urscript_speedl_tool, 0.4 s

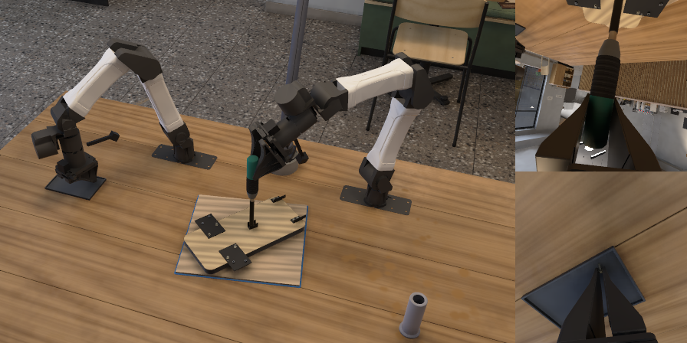R -469 1135 1314, 0 100 0, 79 0 -62, 6. L 3 917 1089, -78 52 -36, 42 0 -91, 30. Camera 1150, 1 64 77, 100 -1 0

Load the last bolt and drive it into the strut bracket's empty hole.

speedl(in_tool([0.000, 0.000, 0.000, 0.00, 0.00, 0.00]), a=5) # right
rq_move(245) # right
speedl(in_tool([-0.105, -0.103, 0.014, 0.01, -0.36, -0.02]), a=5) # left
rq_move(188) # left
